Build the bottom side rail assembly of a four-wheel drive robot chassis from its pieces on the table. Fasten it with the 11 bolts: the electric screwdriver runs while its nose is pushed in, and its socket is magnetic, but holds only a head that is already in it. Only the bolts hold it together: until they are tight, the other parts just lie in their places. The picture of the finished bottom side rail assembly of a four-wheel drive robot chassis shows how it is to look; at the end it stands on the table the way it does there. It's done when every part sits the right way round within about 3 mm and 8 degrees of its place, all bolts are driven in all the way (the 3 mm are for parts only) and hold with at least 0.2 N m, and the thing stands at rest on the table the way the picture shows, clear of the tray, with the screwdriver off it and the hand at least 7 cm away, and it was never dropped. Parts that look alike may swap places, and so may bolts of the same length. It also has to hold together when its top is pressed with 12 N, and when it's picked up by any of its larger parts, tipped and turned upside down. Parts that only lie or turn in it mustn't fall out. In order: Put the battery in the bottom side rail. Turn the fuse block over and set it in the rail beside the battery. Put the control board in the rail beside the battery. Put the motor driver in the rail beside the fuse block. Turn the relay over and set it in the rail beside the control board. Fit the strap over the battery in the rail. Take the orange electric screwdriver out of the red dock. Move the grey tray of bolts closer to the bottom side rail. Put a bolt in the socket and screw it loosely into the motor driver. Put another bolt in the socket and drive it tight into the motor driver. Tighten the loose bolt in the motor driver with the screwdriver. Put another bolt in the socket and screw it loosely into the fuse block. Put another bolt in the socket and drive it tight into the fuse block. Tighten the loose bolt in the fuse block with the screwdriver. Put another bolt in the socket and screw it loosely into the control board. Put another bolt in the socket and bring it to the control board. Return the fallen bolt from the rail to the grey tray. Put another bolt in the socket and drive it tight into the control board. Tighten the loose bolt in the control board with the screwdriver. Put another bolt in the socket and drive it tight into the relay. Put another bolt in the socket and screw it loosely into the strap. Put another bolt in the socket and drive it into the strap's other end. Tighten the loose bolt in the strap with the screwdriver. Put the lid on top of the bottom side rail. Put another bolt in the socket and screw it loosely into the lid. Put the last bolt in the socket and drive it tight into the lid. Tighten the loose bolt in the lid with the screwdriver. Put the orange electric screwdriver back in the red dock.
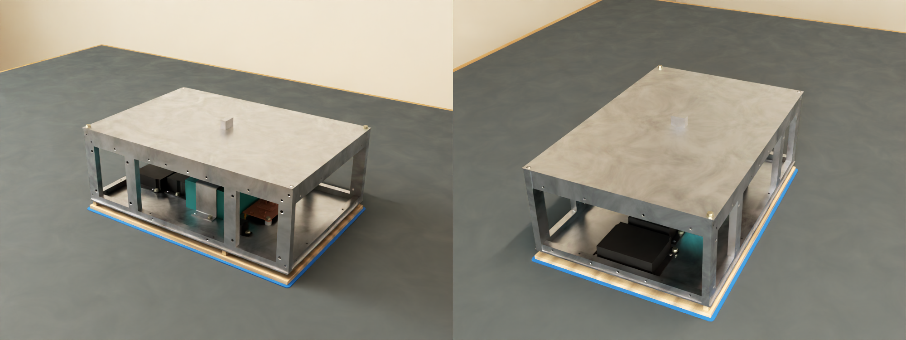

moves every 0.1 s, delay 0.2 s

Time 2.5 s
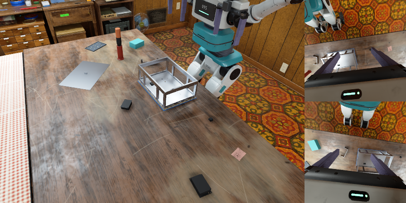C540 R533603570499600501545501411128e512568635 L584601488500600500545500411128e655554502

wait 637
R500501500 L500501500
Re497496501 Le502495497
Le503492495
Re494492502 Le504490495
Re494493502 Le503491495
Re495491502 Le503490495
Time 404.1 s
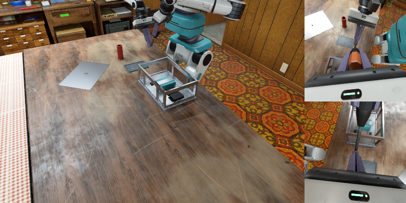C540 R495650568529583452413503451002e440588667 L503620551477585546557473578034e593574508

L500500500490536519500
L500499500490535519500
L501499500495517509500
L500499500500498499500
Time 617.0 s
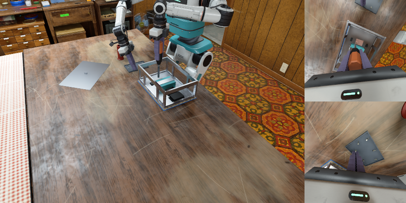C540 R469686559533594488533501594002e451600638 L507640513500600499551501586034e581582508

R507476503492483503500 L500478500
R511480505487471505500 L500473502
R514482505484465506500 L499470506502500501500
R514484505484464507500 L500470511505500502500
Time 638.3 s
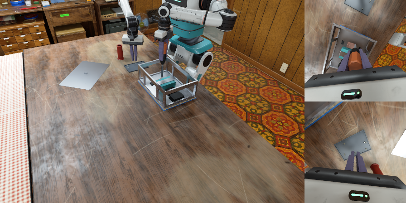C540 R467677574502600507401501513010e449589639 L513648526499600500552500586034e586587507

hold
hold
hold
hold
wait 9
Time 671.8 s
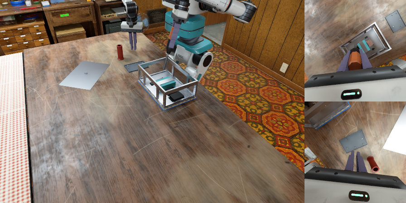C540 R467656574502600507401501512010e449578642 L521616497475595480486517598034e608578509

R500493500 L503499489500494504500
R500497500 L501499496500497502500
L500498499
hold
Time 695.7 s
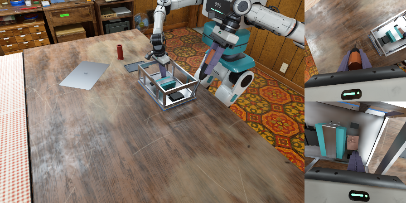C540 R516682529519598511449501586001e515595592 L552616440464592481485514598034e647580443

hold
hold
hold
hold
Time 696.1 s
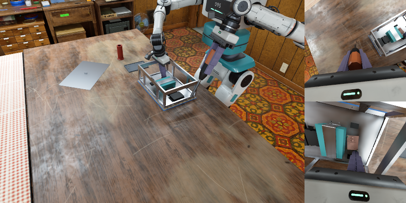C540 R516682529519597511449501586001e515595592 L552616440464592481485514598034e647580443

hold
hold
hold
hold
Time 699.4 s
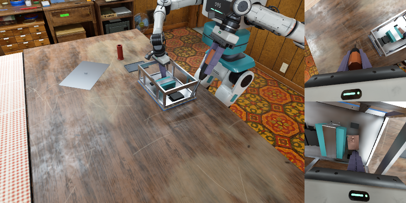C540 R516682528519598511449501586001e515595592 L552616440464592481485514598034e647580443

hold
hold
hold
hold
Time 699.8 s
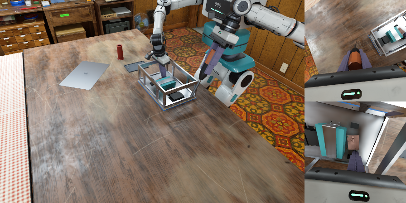C540 R516682528519598511449501586001e515595592 L552616440464592481485514598034e647580443

hold
hold
hold
hold
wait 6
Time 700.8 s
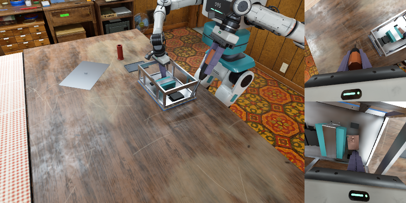C540 R516682528519598511449501586001e515595592 L552616440464592481485514598034e647580443

hold
hold
hold
hold
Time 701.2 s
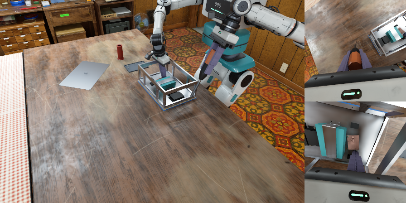C540 R516682528519598511449501586001e515595592 L552616440464592481485514598034e647580443

hold
hold
hold
hold
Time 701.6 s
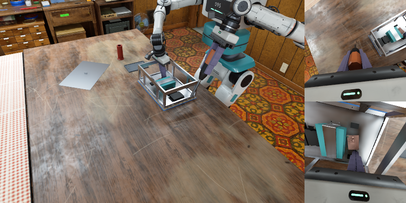C540 R516682528519598511449501586001e515595592 L552616440464592481485514598034e647580443

hold
hold
hold
hold
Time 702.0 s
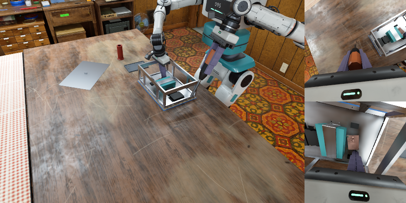C540 R516682528519598511449501586001e515595592 L552616440464592481485514598034e647580443

hold
hold
hold
hold
hold
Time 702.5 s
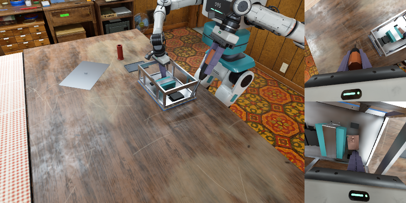C540 R516682528519598511449501586001e515595592 L552616440464592481485514598034e647580443

hold
hold
hold
hold
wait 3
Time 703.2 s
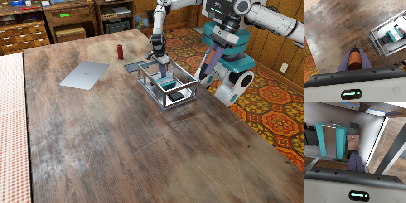C540 R516682528519598511449501586001e515595592 L552616440464592481485514598034e647580443

hold
hold
hold
hold
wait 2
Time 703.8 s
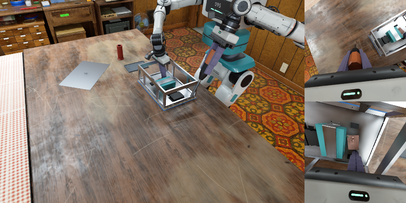C540 R516682528519598511449501586001e515595592 L552616440464592481485514598034e647580443

hold
hold
hold
hold
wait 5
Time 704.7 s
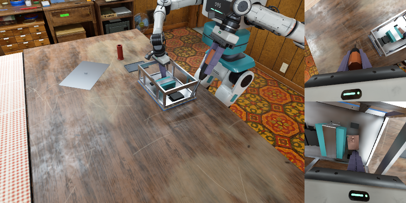C540 R516682528519598511449501586001e515595592 L552616440464592481485514598034e647580443

hold
hold
hold
hold
hold
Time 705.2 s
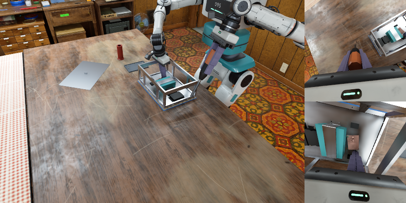C540 R516682528519598511449501586001e515595592 L552616440464592481485514598034e647580443

hold
hold
hold
hold
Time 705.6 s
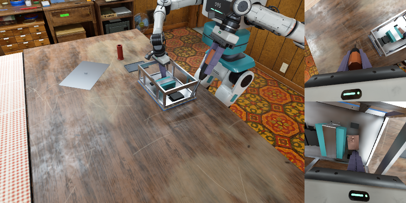C540 R516682528519598511449501586001e515595592 L552616440464592481485514598034e647580443

hold
R501500501
hold
R502500502
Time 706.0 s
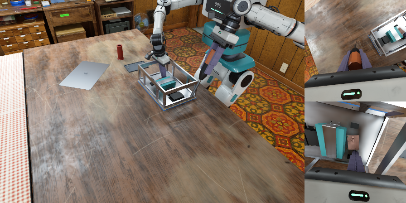C540 R516682528519598511449501586001e515595592 L552616440464592481485514598034e647580443

R503500502
R503500503
hold
R502500502
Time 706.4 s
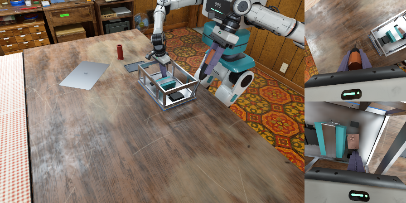C540 R517683529519598511449501586001e515595593 L552616440464592481485514598034e647580443

hold
hold
hold
hold
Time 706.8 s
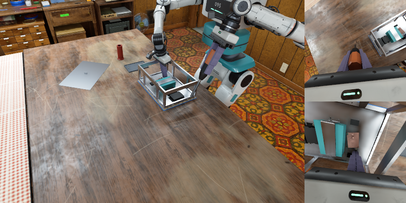C540 R518683530519598511449501586001e515595594 L552616440464592481485514598034e647580443

hold
hold
hold
hold
hold
hold
hold
hold
hold
hold
R500499500
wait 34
R500498500
R500494500
R500489500500501500500
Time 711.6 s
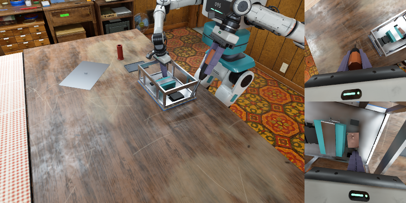C540 R518682530519598511449501586001e514595594 L552616440464592481485514598034e647580443

R501486501500504501500
R500488501501510503508
R498494500502521505500
R496500500503529506512
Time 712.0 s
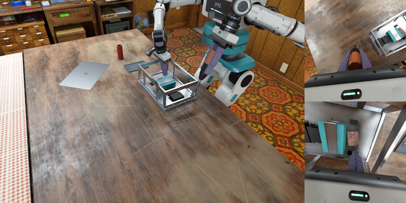C540 R518678530518598510453500588001e514592595 L552616440464592482485514598034e647580443

R496501500503532506500
R496501500502532506514
R496501501501532506500
R496501501501533506506
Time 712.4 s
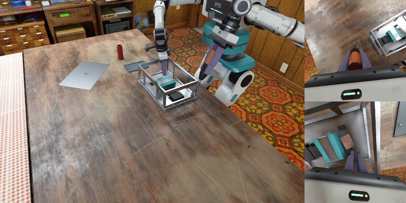C540 R516677530513599506500493600018e513589597 L552616440464592481485514598034e647580443

R496500500501533506500
R496501500500532505500
R496501500500533505500
R496501500499533504500
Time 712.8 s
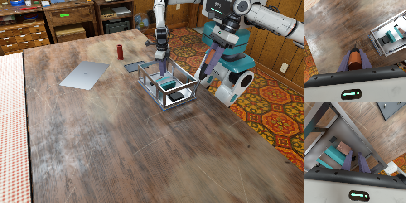C540 R515677530507600503542494591024e512587598 L552616440464592481485514598034e647580443

R497501500499531504500
R497501501499527503500
R498500500499519502500
R499499500499511502500
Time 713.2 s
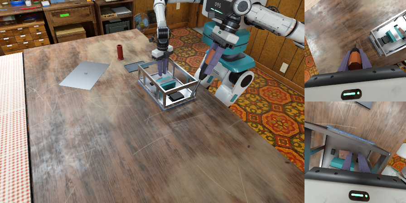C540 R513678530501600500582500558024e512584600 L552616440464592481485514598034e647580443

R499499500500505501500
hold
hold
hold
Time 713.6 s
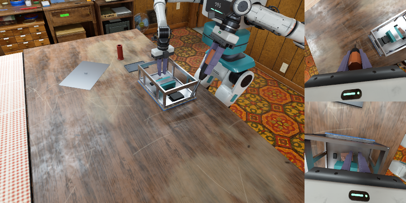C540 R513678530499600499587501549024e512584600 L552616440464592481485514598034e647580443

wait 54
R500501501
R500506501
R500510501
R500509500
R500506500
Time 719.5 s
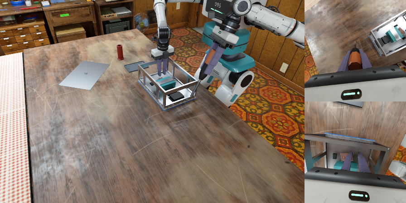C540 R513680530499600499587501549024e512585600 L552616440464592481485514598034e647580443

R501505500
R501504500
R501502500e500497499
R502500501 Le500500500
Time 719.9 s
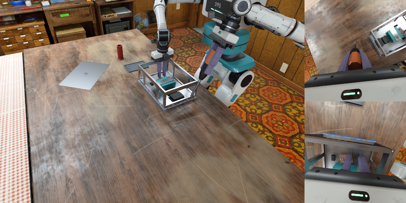C540 R513683530499600499587501549024e512587599 L552616440464592481485514598034e647580443

R503500501e500498501
R503500502
R502499501
R502500501
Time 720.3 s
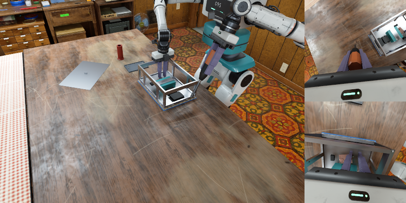C540 R514683531499600499587501549024e512586600 L553616440464592482485514598034e647580443

R502499501
R502499502
R502500502
hold
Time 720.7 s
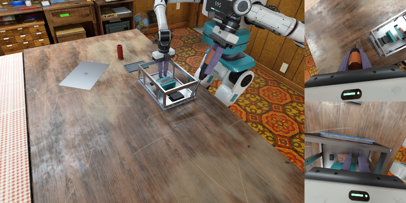C540 R515682531499600499587501549024e512585600 L552616440464592481485514598034e647580443

R501501501
hold
R501500500
hold
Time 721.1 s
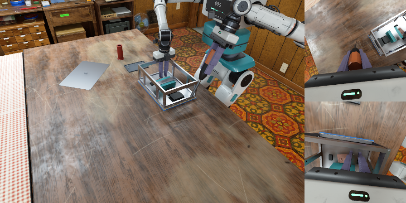C540 R515683532499600499587501549024e511585600 L552616440464592481485514598034e647580443

hold
hold
hold
hold
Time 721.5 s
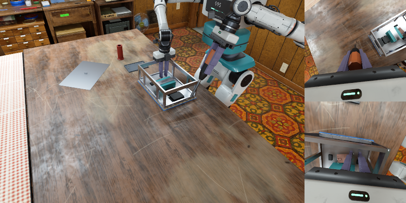C540 R516683532499600499587501549024e511585600 L552616440464592481485514598034e647580443

hold
hold
hold
hold
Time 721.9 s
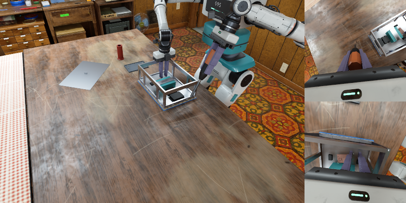C540 R516683531499600499587501549024e511585600 L552616440464592481485514598034e647580443

hold
hold
hold
hold
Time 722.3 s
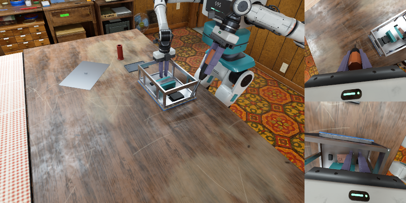C540 R516683531499600499587501549024e511585600 L552616440464592481485514598034e647580443

hold
hold
hold
hold
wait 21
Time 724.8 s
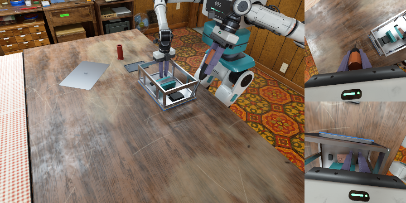C540 R516683531499600499587501549024e511585600 L552616440464592481485514598034e647580443

hold
hold
hold
hold
hold
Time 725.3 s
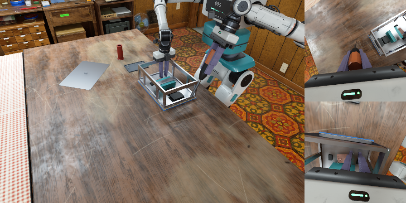C540 R516683531499600499587501549024e511585600 L552616440464592481485514598034e647580443

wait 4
R500498501
R500495501500500500504
R499490499
R498487497500499500529
R495490492500497500500
R492496485500495500540
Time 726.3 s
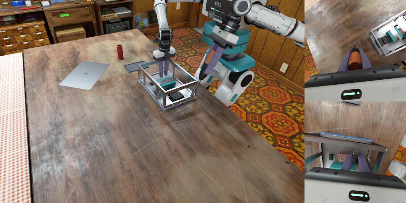C540 R515680531499600499587501549024e511584600 L552616440464592481485514598034e647580443

R490500480500493500524
R489501479500493500500
R491500483499494500500
R494499488499495501500
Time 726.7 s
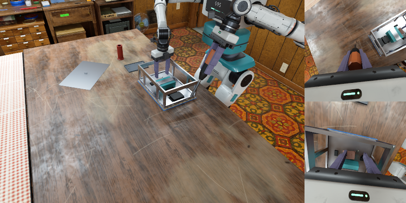C540 R511678524499600499583501556066e514586594 L552616440464592481485514598034e647580443

R497500493
hold
hold
hold
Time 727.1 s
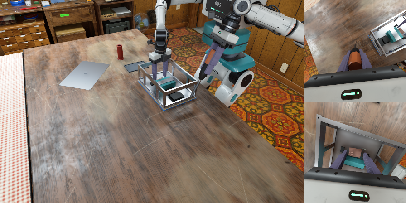C540 R509678520499600499579501561066e516587591 L552616440464592481485514598034e647580443

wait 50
R500501500500500500493
R500504500500501500500
R500507500501502499500
R501508500
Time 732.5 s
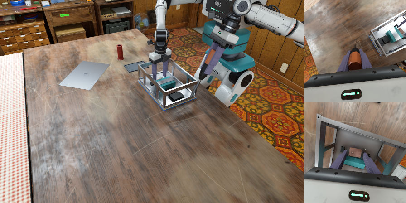C540 R509678520499600499580502560066e516587591 L552616440464592481485514598034e647580443

R501507500
R500506500
R500505499
R500504499
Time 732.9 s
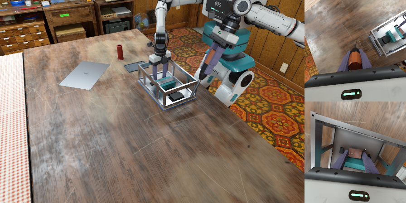C540 R509681520500600500581500559059e516589590 L552616440464592481485514598034e647580443

R500503500
hold
hold
hold
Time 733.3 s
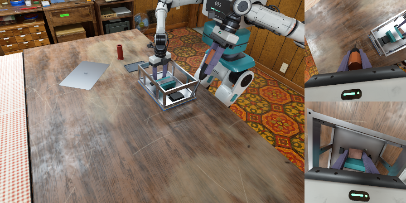C540 R509683520500600500581500559059e517590589 L552616440464592481485514598034e647580443

hold
hold
hold
hold
hold
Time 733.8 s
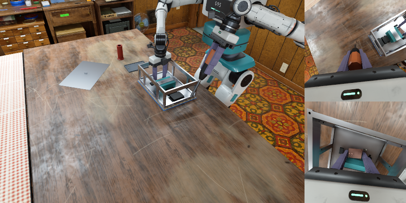C540 R509683520500600500581500559059e517590589 L552616440464592481485514598034e647580443

R500502500500500501497
hold
hold
R500502500499500500500
hold
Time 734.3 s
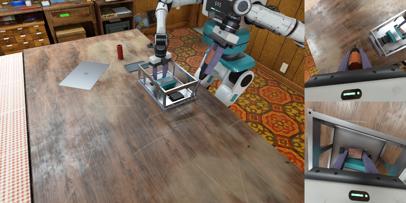C540 R509683520499600500581501559059e517590589 L552616440464592481485514598034e647580443

R499502500499500500497
hold
R499502500500500500497
hold
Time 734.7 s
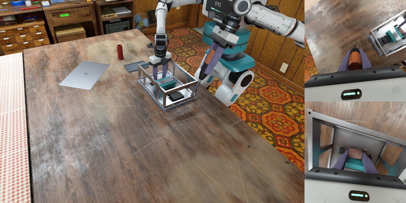C540 R509683520500600500581500559054e516590589 L552616440464592481485514598034e647580443

hold
hold
hold
hold
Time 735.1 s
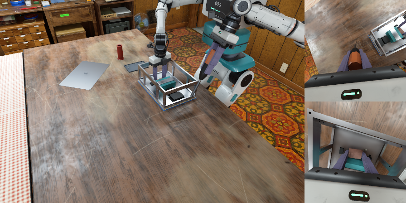C540 R509683520500600500581500559054e517590589 L552616440464592481485514598034e647580443

hold
hold
hold
hold
